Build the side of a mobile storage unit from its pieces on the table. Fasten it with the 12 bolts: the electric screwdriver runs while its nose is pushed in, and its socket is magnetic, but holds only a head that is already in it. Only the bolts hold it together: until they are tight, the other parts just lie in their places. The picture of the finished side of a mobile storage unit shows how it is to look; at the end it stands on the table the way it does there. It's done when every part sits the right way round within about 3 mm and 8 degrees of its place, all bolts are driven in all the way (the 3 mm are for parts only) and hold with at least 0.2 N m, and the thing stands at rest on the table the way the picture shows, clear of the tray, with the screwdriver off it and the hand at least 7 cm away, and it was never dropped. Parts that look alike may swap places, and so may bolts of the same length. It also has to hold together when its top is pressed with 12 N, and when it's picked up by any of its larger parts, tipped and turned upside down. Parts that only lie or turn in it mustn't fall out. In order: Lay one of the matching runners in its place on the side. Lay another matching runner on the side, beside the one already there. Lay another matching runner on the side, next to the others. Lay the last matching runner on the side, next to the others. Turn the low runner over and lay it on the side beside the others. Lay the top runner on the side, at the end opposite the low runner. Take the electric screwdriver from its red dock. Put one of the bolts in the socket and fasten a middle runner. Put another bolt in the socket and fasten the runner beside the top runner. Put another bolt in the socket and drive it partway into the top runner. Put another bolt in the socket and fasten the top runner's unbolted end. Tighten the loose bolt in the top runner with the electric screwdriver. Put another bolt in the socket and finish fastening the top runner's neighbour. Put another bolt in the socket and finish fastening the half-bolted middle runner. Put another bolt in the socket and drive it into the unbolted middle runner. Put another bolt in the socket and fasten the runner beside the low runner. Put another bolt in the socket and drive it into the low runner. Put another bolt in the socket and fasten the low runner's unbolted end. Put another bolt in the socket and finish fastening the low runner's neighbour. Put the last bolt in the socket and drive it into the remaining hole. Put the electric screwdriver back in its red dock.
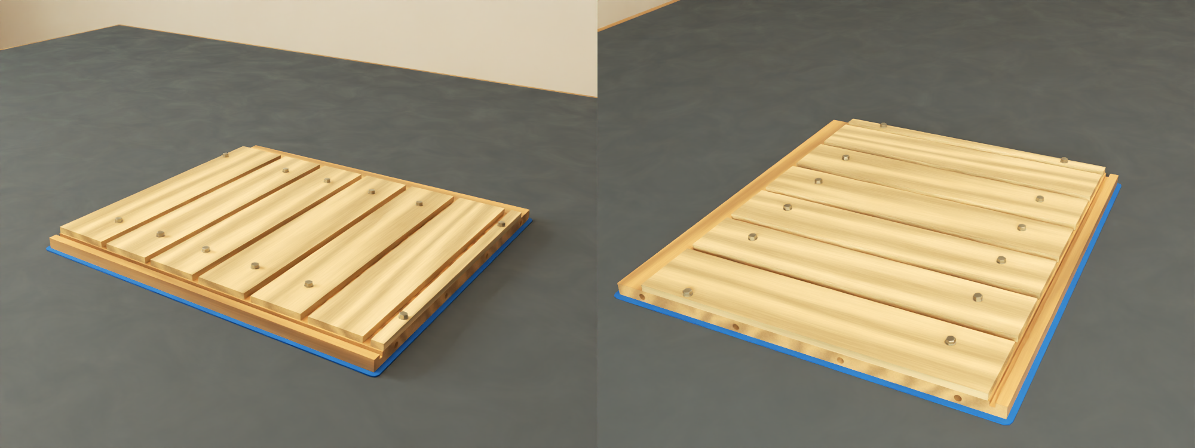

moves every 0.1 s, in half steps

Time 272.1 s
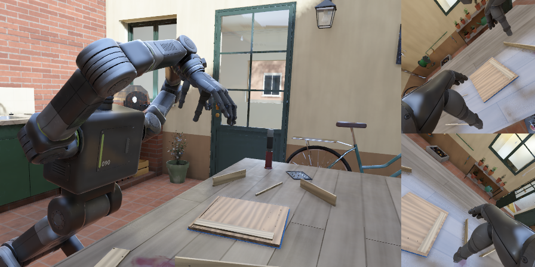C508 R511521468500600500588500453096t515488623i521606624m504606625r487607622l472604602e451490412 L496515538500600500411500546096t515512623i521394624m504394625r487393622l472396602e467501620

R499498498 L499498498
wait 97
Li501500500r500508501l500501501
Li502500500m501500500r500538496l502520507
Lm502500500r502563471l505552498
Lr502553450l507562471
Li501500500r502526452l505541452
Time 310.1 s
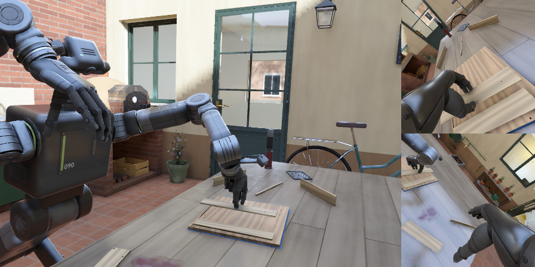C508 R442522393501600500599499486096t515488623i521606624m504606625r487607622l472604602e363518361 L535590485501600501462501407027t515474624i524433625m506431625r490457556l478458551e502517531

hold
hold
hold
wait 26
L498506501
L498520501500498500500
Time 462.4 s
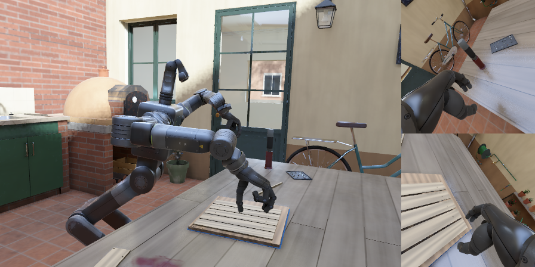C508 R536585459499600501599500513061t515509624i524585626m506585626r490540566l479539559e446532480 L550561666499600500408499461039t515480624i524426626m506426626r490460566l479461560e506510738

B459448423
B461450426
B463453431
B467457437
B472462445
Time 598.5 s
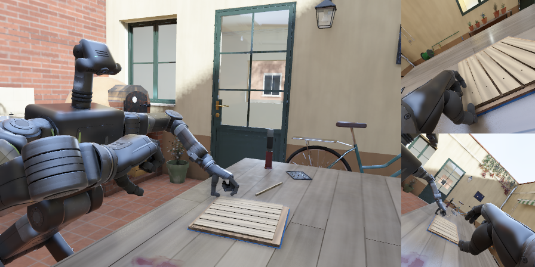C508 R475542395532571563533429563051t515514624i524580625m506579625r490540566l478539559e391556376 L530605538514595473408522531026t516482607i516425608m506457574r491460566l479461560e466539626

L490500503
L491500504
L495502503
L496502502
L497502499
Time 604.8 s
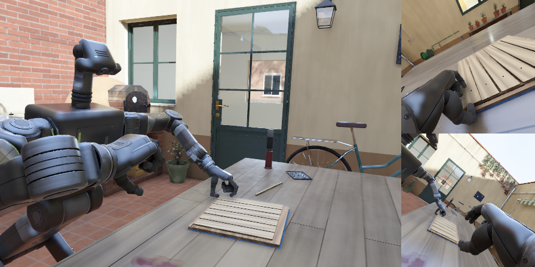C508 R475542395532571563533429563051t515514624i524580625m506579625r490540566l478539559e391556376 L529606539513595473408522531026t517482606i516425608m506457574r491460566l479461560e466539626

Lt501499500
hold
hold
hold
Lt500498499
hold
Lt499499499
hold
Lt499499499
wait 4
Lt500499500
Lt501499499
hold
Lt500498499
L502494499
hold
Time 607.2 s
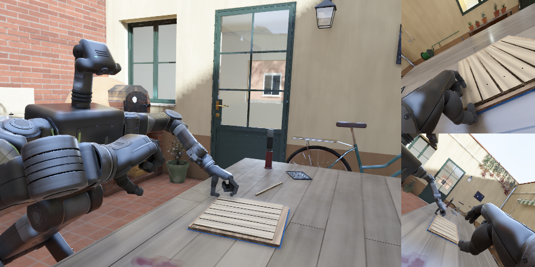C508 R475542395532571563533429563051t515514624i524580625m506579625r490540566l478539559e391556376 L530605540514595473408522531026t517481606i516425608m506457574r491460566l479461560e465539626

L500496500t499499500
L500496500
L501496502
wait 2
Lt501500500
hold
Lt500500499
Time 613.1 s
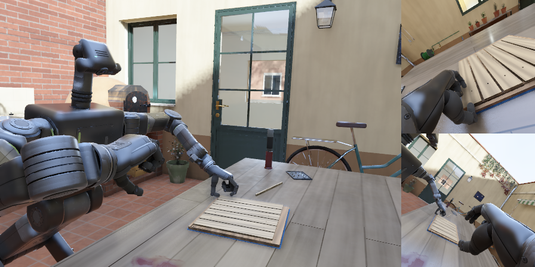C508 R475542395532571563533429563051t515514624i524580625m506579625r490540566l478539559e391556376 L529606540513595473408522531025t517481606i516425608m506457574r491460566l479461560e465539627

Lt499502501
hold
hold
hold
hold
Lt499502501
hold
hold
hold
Lt499503501
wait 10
Lt499503500
hold
hold
Lt500503501
hold
Lt500503500
hold
hold
Lt500503500
hold
Lt501503500
hold
hold
hold
hold
hold
hold
hold
hold
hold
Lt501503500
L498504501
L496502502t502503500
L493500503
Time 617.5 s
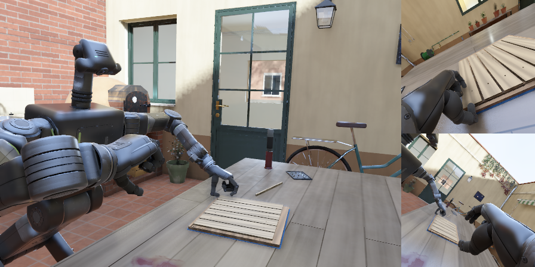C508 R475542395532571563533429563051t515514624i524580625m506579625r490540566l478539559e391556376 L529606540513595473408522531028t518483607i516425608m506457574r491460566l479461560e465539627

L490496503
L493482503t498499500
L495470504t498498500
L495462503t498498500
L496462500
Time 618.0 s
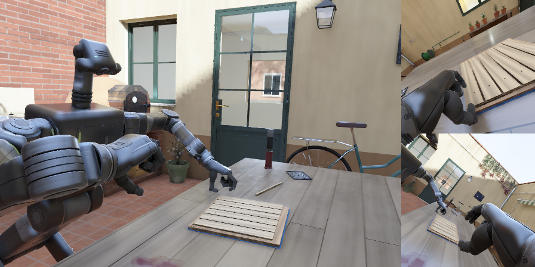C508 R475542395532571563533429563051t515514624i524580625m506579625r490540566l478539559e391556376 L528600541514595473408522531027t517482607i516425608m506457574r491460566l479461560e462538628

L496476500
hold
hold
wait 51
L500496500
L500480500
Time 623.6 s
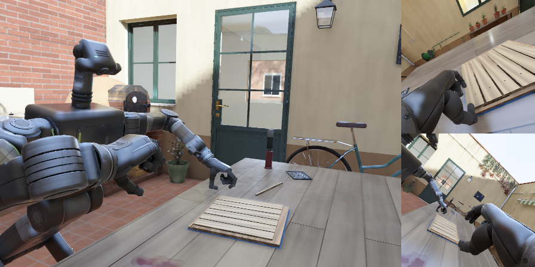C508 R475542395532571563533429563051t515514624i524580625m506579625r490540566l478539559e391556376 L528598541514595473408522531026t517482607i516425608m506457574r491460566l479461560e461538628

L504464503t500498500i500502500
L511466514504504500500t501492500i501508500
L525478528508510503500t501488500i502512500
L541494547511514504500i502512500
L555508562515518504500i500505500
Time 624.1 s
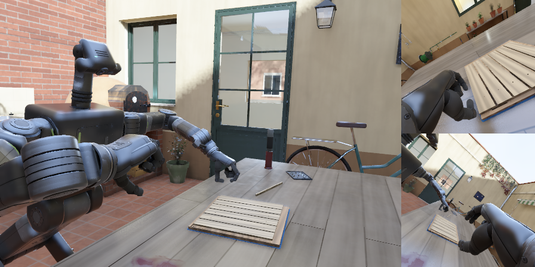C508 R475542395532571563533429563051t515514624i524580625m506579625r490540566l478539559e391556376 L533593546510597477409519538011t517472607i518436608m506457574r491460566l479461560e459537629

L564516569517520503500t500496500i500503500
L566516568518522505500t500503499i501505498m500500499l500500499
L566514563515520504500t501494495i503514493m500500497r499500498l500500498
L561514557515520504500t502484491i504519489m500500497r500500497l501500497
L554514552514518502500t501485493i502512493m500500497r500500497
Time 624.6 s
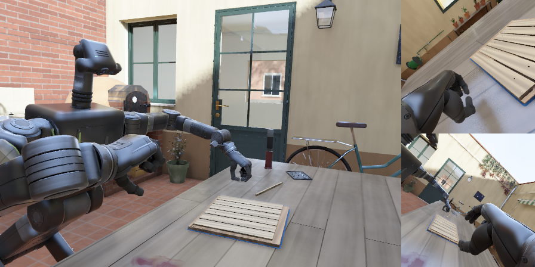C508 R475542395532571563533429563051t515514624i524580625m506579625r490540566l478539559e391556376 L550597564503599490417509555000t518463603i520450602m506457572r490460564l479461558e466537626

L545512547512516503500t499504503i497489506m500500502r500500502l500500502
L541512547512514503500i498489505m500500502r500500502l500500502
L537510544512514503500t499506504m500500502
L526506530m500500502r500500501l500500501
hold
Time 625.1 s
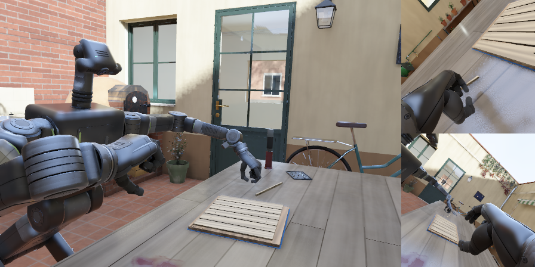C508 R475542395532571563533429563051t515514624i524580625m506579625r490540566l478539559e391556376 L561601575499600499424500565004t517467606i518439607m506457573r490460565l479461559e473539622

L499498503502500499500m500500501
hold
hold
B500502500
B500510500
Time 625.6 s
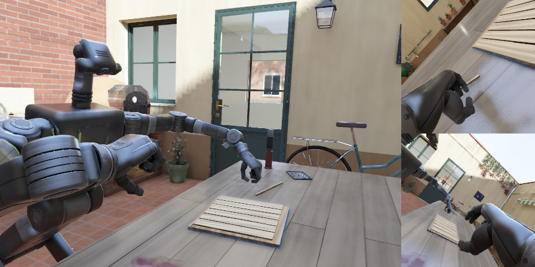C508 R475542395532571563533429563051t515514624i524580625m506579625r490540566l478539559e391556376 L561601576500600500424500566004t517467607i518439607m506457574r490460566l479461560e474539622

B501525499
B501538499
B501543499
B501541500
B501531500
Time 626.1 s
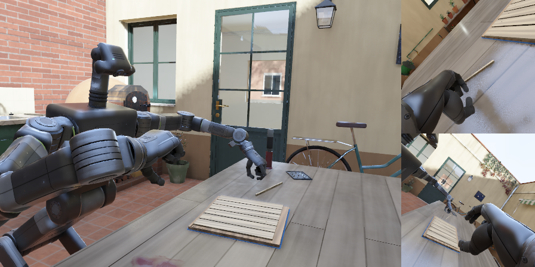C508 R485542412532571563533430563051t515514624i524580625m506579625r490540566l478539559e400556392 L571602593499600499425500566004t517467607i518439607m506457574r490460566l479461560e483539638

B500515500
hold
hold
hold
hold
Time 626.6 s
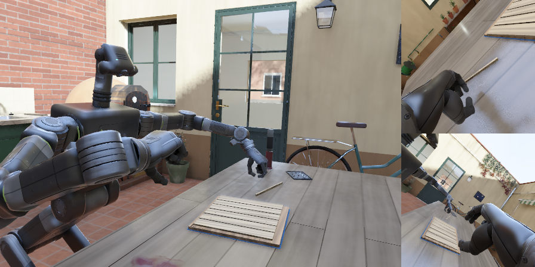C508 R485543413533570563533429562051t515514624i524580625m506579625r490540566l478539559e401556396 L571600594500600500425500566004t517467607i518439607m506457574r490460566l479461560e485539641

hold
hold
hold
hold
hold
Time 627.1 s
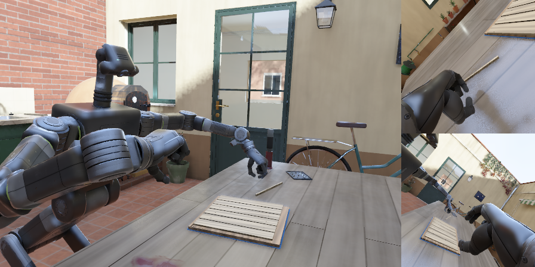C508 R486542414532571563533429563051t515514624i524580625m506579625r490540566l478539559e401556396 L572601595500600500425500566004t517467607i518439607m506457574r490460566l479461560e485539641

hold
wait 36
L505500493496500502500
L523504478490500507500
L536508465486500511500
L541508460484500512500
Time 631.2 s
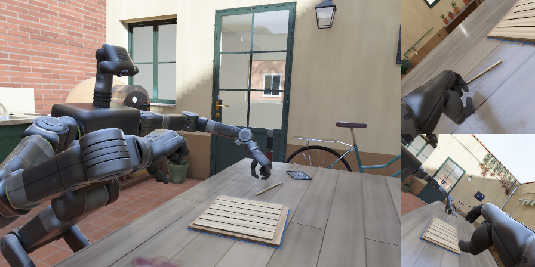C508 R486542414533571563533429563051t515514624i524580625m506579625r490540566l478539559e401556396 L576602591495600493425501566004t517467607i518439607m506457574r490460566l479461560e490540637

L539508461486500511500
L537510462486500511500
L530514470486500509500
L516520483
L506520495
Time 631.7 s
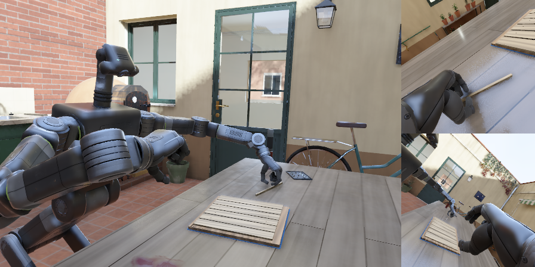C508 R486542414532571563533429563051t515514624i524580625m506579625r490540566l478539559e401556396 L584606582486597482425501566004t517467607i518439607m506457574r490460566l479461560e501545627

hold
hold
hold
hold
hold
L496500497
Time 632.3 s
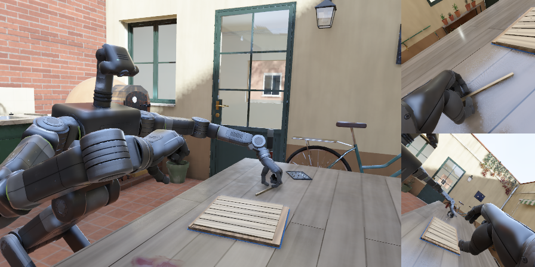C508 R486542414532571563533429563051t515514624i524580625m506579625r490540566l478539559e401556396 L585608582486597482425501566004t517467607i518439607m506457574r490460566l479461560e501546626

L496502495
L496504495
L499504498
L499506498
L499508498
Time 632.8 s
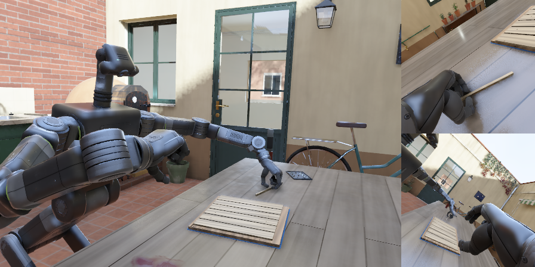C508 R486542414532571563533429563051t515514624i524580625m506579625r490540566l478539559e401556396 L585610581486597482425501566004t517467607i518439607m506457574r490460566l479461560e501546626

L497510499
L498510501
L498496501
hold
hold
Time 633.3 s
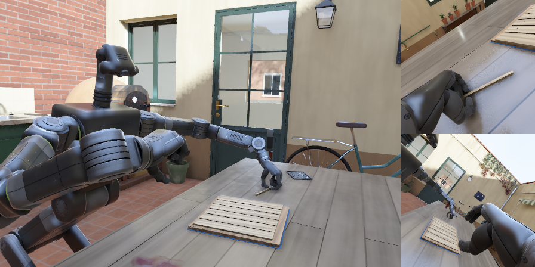C508 R486542414532571563533429563051t515514624i524580625m506579625r490540566l478539559e401556396 L585611581486597482425501566004t517467607i518439607m506457574r490460566l479461560e502547625

hold
hold
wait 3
L498496501501500502500
L501492497
L506490490
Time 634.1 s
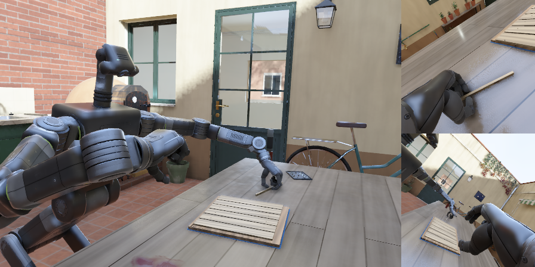C508 R486542414532571563533429563051t515514624i524580625m506579625r490540566l478539559e401556396 L585610581485597482424501566004t517467607i518439607m506457574r490460566l479461560e502547625

L512490488
L509488491
L502486495
hold
L498494501
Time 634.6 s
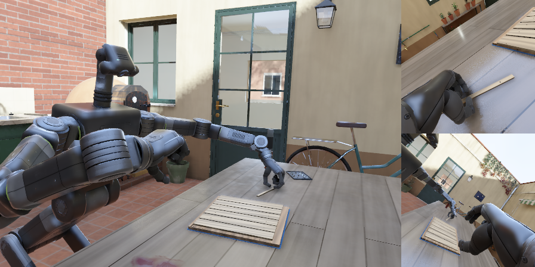C508 R486542414532571563533429563051t515514624i524580625m506579625r490540566l478539559e401556396 L587608579486597483425501566005t517467607i518439608m506457574r490460566l479461560e503546623

hold
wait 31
Lt500501500i500499500
L496500500t500503500i499497500
L493504503
L493504503i500498500
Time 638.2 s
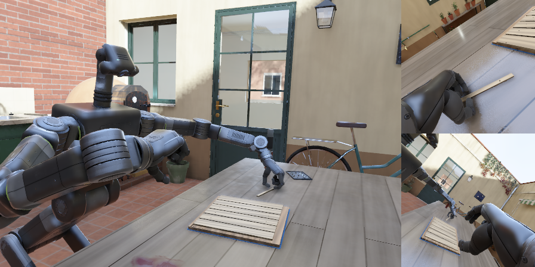C508 R486542414532571563533429563051t515514624i524580625m506579625r490540566l478539559e401556396 L586609580486597483424501566008t517470607i518437608m506457574r490460566l479461560e503547624

L496500502
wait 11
L498500501
L498504501
L498506501
L496508502
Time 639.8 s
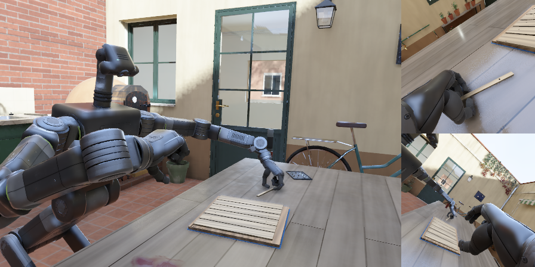C508 R486542414532571563533429563051t515514624i524580625m506579625r490540566l478539559e401556396 L586610580486597482425501566009t517470607i518436608m506457574r490460566l479461560e503547624

L496510502
L499508503
L497496499
hold
hold
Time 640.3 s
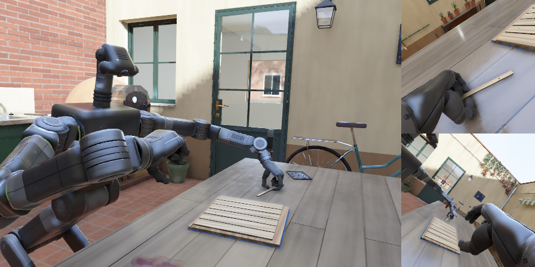C508 R486543414532571563533429563051t515514624i524580625m506579625r490540566l478539559e401556396 L586611580485597483425500566009t518470606i518436607m506457574r490460566l479461560e503547624

hold
hold
hold
Lt500496500i500504500
Lt500495500
L498498501499500498500i500505500
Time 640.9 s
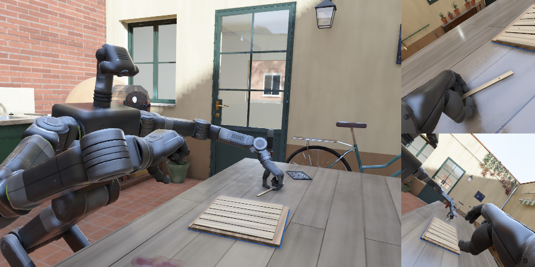C508 R486542414532571563533429563051t515514624i524580625m506579625r490540566l478539559e401556396 L586611580486597482424501566005t517467606i518439608m506457574r490460566l479461560e503547624

Li501505500
Li501505500
Lt500499500i501505500
Lt500498500i500505500
Lt500500499i500501499
Lt500498498i500502498m500500498r500500498l500500498
Li501503497m500500497r500500497
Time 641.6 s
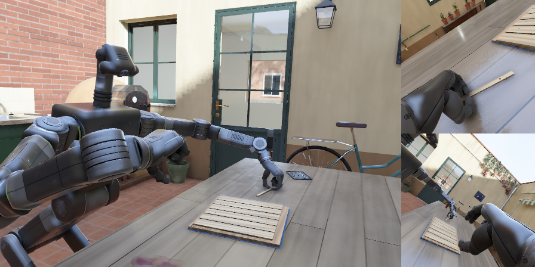C508 R486542414532571563533429563051t515514624i524580625m506579625r490540566l478539559e401556396 L586611580486597482425501566000t518465606i519445608m506457574r490460565l479461559e503547624

Lt501495498i501504498m500500497l500500497
Li501505498m500500497r500500497
Lt501494498m500500497r500500497l501499498
Li501506497m500500497l501499498e495532498
Lm500500497r500500497l500499498
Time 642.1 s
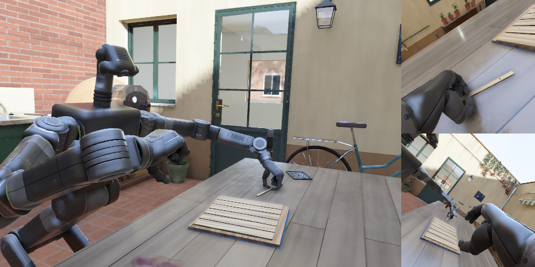C508 R486542414532571563533429563051t515514624i524580625m506579625r490540566l478539559e401556396 L586611580486597482425502566000t518465606i519445608m506457569r490460561l479460555e502549624

Lt500494497m500500497l500500498
Li501507497m500500497r500499497l500500498
L498496501m500500497l500499498
L497480499
L496458500t500493497m500499498r499499498l500499498
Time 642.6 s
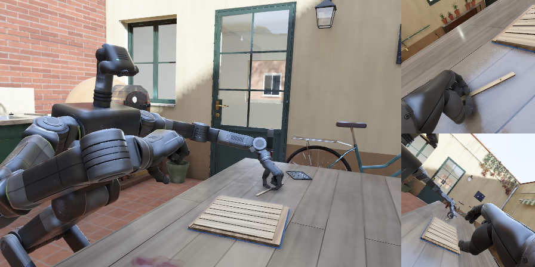C508 R486542414532571563533429563051t515514624i524580625m506579625r490540566l478539559e401556396 L586611580486597482425501566000t518465606i519445608m506456565r490459557l479459552e502551624

L496446500
L496446497m500499499r500499499l500499499
L494454487500504500500r500499500
L487462473501508502500i501507496
L472478447505516502500
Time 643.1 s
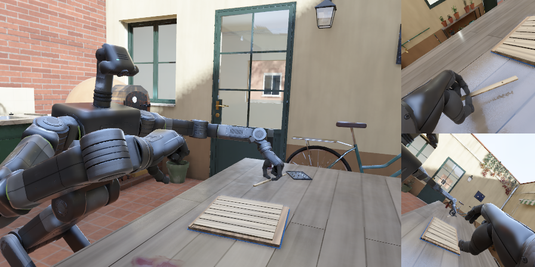C508 R486542414532571563533429563051t515514624i524580625m506579625r490540566l478539559e401556396 L585598578485597483426501567000t517465606i519445609m506455563r490458556l478458551e501547626

L459488420508524503500
L450496402508528503500
L447500401508530503500e521498474
L447502401508530503500
L451502404509530505500
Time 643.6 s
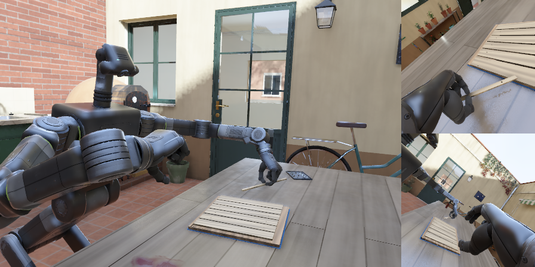C508 R486542414532571563533429563051t515514624i524580625m506579625r490540566l478539559e401556396 L572598555481598494445494583000t517465606i519445609m506455563r490457556l478458551e505547621

L451504404511530504500i501507495
L453502403510528502500
L454502400508528503500t502494497
L452502401508530503500e534502432
L450502402508530503500
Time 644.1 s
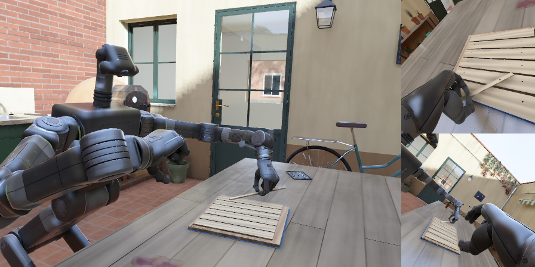C508 R486542414532571563533429563051t515514624i524580625m506579625r490540566l478539559e401556396 L561599532478597507466486593000t518465606i519445608m506455563r490457556l478458551e513549606

L451500404508528503500
L445502405508528503500t500493497
L441502406508528503500e522500416
L442504404508530503500
L448502403508530503500
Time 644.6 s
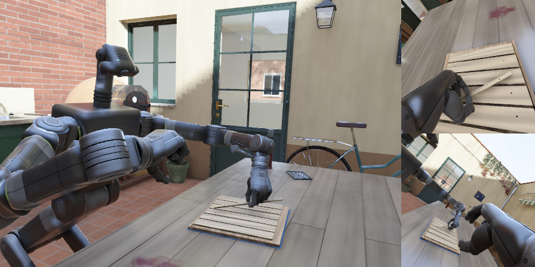C508 R485542414533571563533429563051t515514624i524580625m506579625r490540566l478539559e401556396 L546600504479595522495476597000t518465607i519445608m506455563r490457556l478458551e519549585

L450502402508530503500
L449502400508528503500e499494383
L447504401510528502500
L446504402510530502500
L447504404508530503500
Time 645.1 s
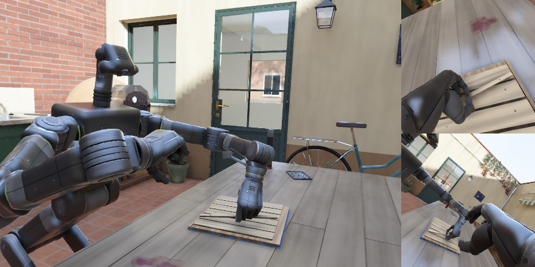C508 R485543414532571563533429563051t515514624i524580625m506579625r490540566l478539559e401556396 L533602478484592535522468592000t518465607i519445608m506455563r490457556l478458551e518549554

L449500409507526501500
L464498440504518500500
L485498478
hold
hold
